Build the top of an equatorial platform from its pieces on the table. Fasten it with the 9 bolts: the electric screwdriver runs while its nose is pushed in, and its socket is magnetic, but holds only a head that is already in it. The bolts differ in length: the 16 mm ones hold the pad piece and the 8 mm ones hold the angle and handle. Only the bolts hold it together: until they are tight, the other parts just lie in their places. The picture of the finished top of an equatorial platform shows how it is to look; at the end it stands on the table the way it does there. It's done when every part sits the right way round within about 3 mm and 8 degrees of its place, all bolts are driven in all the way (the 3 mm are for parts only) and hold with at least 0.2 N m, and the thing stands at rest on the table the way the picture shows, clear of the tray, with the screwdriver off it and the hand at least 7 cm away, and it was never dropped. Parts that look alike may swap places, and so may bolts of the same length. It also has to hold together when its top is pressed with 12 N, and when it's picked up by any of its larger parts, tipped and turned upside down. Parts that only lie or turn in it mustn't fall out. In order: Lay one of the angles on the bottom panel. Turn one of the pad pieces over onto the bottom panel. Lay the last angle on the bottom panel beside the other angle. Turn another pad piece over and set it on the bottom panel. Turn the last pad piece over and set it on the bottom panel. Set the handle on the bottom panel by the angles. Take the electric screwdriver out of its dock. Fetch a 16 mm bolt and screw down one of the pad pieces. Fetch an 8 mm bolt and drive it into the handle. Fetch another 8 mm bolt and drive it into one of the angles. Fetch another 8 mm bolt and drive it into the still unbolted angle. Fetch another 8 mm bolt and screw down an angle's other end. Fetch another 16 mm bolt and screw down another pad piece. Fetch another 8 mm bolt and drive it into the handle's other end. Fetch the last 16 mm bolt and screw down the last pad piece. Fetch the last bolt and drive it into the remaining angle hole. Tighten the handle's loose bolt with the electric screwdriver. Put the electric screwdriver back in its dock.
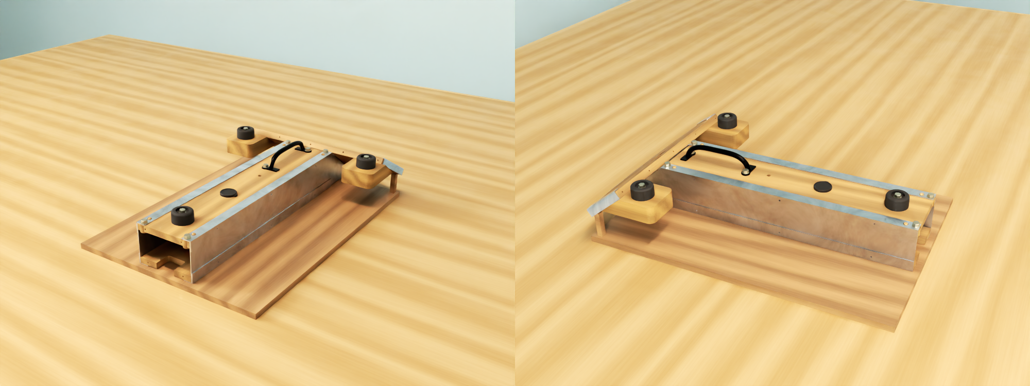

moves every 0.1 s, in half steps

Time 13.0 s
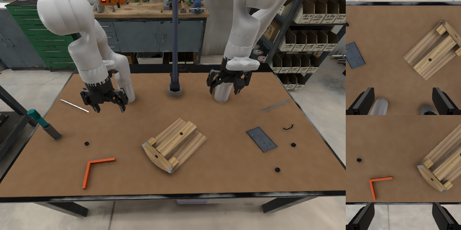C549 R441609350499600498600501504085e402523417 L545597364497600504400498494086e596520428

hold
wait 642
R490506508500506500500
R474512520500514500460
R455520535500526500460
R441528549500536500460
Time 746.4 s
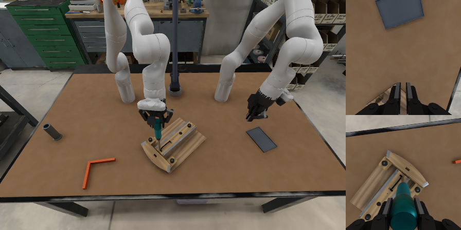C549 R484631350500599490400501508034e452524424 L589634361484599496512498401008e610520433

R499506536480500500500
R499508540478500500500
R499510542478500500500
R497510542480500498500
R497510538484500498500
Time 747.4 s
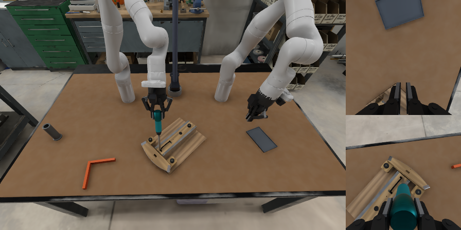C549 R483633363501591459400504507034e440517445 L589634361484599496512498401008e610520433

R500494506
R500488500
R502478498
R508462494504500500500
R518452492510500500500
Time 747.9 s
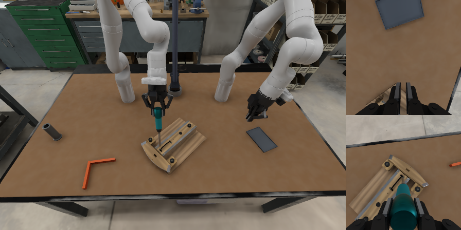C549 R484628364500593464400503508034e438517445 L589634361484599496512498401008e610520433

R530460484522500502500
R544478477532500501500
R552490473536500501500
R550496473534500499500
R542504475528500500500
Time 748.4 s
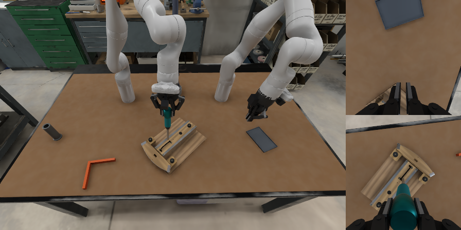C549 R496623358499600492400500508034e453522432 L589634361484599496512498401008e610520433

R526516484518500500500
R514524492508500500500
R504522496
R502512498
R500504500
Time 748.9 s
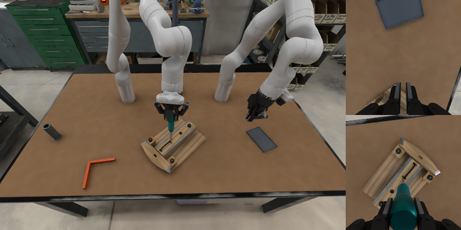C549 R499628356499600497400499508034e459526424 L589634361484599496512498401008e610520433

R500500500
hold
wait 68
R500498498
R500500494
R500502492
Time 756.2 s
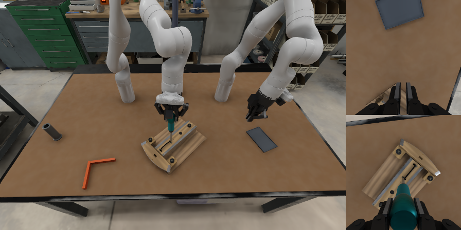C549 R499629356499600497400499508034e459527424 L589634361484599496512498401008e610520433

R502502492
R502500494
hold
R500500498
hold
hold
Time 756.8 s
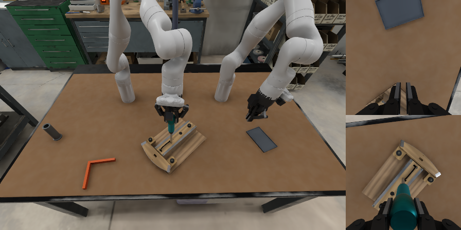C549 R499629354499600497400499508034e460527423 L589634361484599496512498401008e610520433

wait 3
R500498502
R502498504498500500500
hold
hold
R498498500
hold
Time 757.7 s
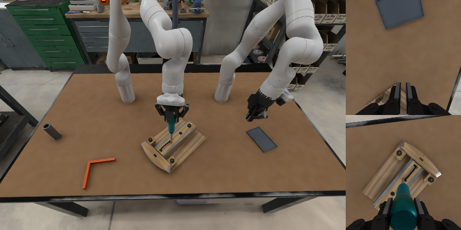C549 R499629355499600496400499508034e460527423 L589634361484599496512498401008e610520433

hold
hold
hold
hold
hold
R500498502498500500500
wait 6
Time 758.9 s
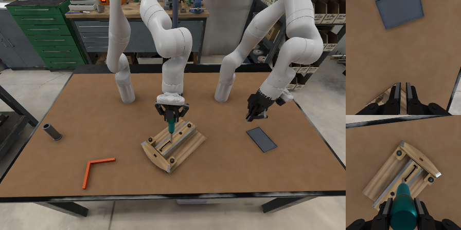C549 R499629355499600496400499508034e459527424 L589634361484599496512498401008e610520433

hold
R500500500
R500502500
R500504500
hold
R500502500
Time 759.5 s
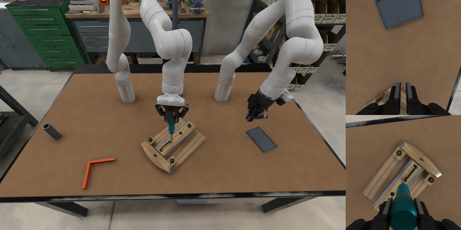C549 R499630355499600496400499508034e460527424 L589634361484599496512498401008e610520433

R500502500
R500502500
hold
hold
hold
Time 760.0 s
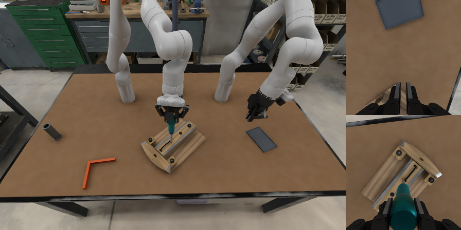C549 R499631355499600496400499508034e460527424 L589634361484599496512498401008e610520433

hold
Re488498494
hold
hold
R500502500
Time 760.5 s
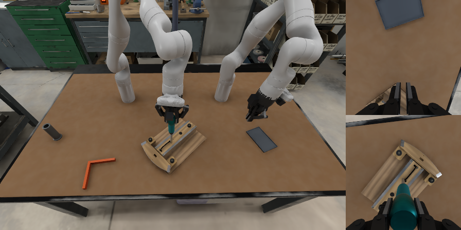C549 R499631355499600496400499508034e459527423 L589634361484599496512498401008e610520433

R500510500
R500516500
R500518500
R500516500
hold
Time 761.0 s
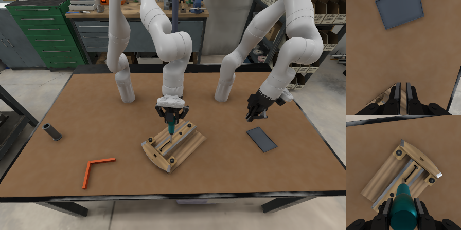C549 R499632355499600496400499508034e459527422 L589634361484599496512498401008e610520433

hold
R500514500
hold
R500514500
hold
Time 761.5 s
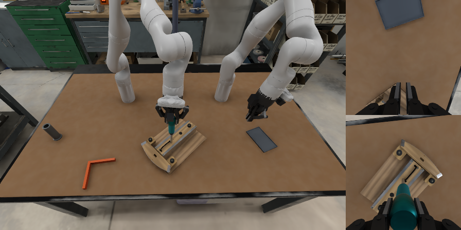C549 R499632355499600496400499507034e459527422 L589634361484599496512498401008e610520433

hold
R500516500
hold
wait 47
R500512502 L500500500500500500540
R500504500 L500500500500500500540
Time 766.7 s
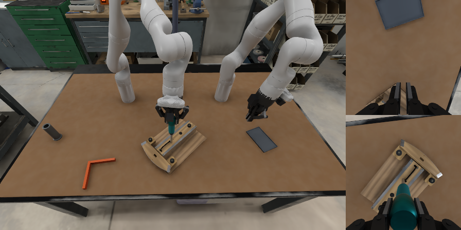C549 R499632355499600496400499508034e459527422 L589634361484599496512498401009e610520433

R500496500 L500500500500500500540
R500490500 L500500500500500500540
R498480500 L500500500500500500520
R498460500500500500500
R486450500
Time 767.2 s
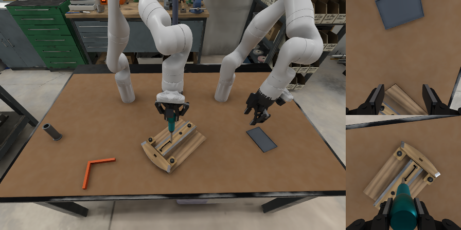C549 R499625355499600496400499508034e458526423 L589634361484599496512498401060e610520433

R456462505
R430472507
R416478507
R412482509
R408482509
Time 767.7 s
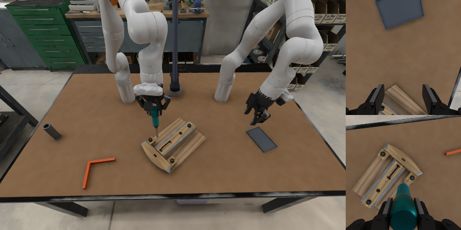C549 R479619357499600496400499508034e446521429 L589634361484599496512498401060e610520433

R408480509
R408480509
R408482509
R408480509
R408482509
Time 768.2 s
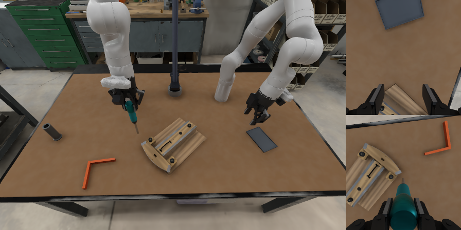C549 R455615360499600496400500508034e433517437 L589634361484599496512498401060e610520433

R408482509498500500500
R408484509
R410484507
R408486509
R408486509
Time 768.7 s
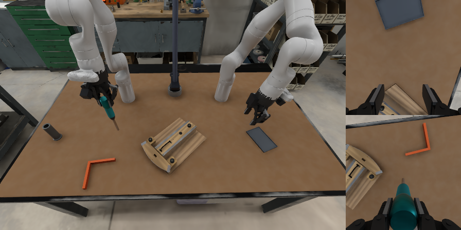C549 R430611362499600495400500508034e425515444 L589634361484599496512498401060e610520433

R408486509
R408488511
R406488511
R406490509
R408490507
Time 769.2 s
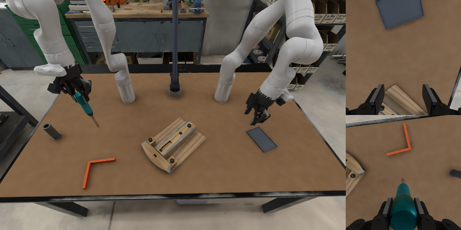C549 R405608365500600495400500508034e422515447 L589634361484599496512498401060e610520433

R406492509
R406494509
R408494507498502500500
R410496507
R408496509e501504460
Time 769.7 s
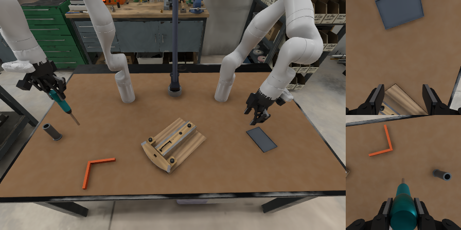C549 R381607367500600494400500508034e422516441 L589634361484599496512498401060e610520433

R406496509
R406494509
R406496509
R406496509
R406496509
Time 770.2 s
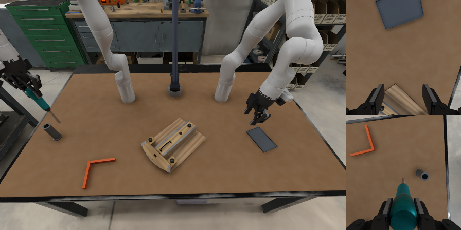C549 R356606370500600495400500508034e418518427 L589634361484599496512498401060e610520433

R406496511498500500500
R408498509
R416500509
R434508507
R462518505
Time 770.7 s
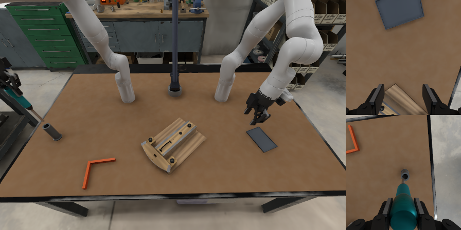C549 R335607372501600494400501508034e406523415 L589634361484599496512498401060e610520433

R486524498
R498518498
R500510498
hold
R502500500
